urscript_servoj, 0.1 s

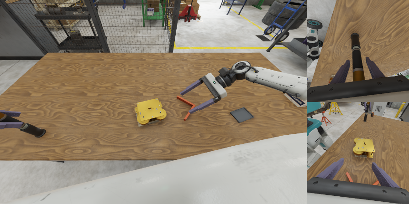R joints 55 72 -72 91 -48 66 -90, 425 -256 129, 0 77 -64, 100 0 0, 110. L joints 65 76 -72 54 125 -79 -89, 478 542 148, 29 -50 -82, 86 50 0, 62. Torso joints 376. Base. Head -12 54. Camera 142 -15 575, 58 -12 -81, -21 -98 0
servoj([0.9539, 1.2541, -1.2556, 1.5930, -0.8441, 1.1472, -1.5713]) # right
rq_move(37) # right
servoj([1.1322, 1.3260, -1.2580, 0.9456, 2.1752, -1.3707, -1.5544]) # left
rq_move(132) # left
set_torso([0.376])
set_base([0.000, 0.000, 0.0000])
set_head([-0.2080, 0.9415])

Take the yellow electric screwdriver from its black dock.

rq_move(212) # left
set_base([0.000, 0.000, -0.0001])
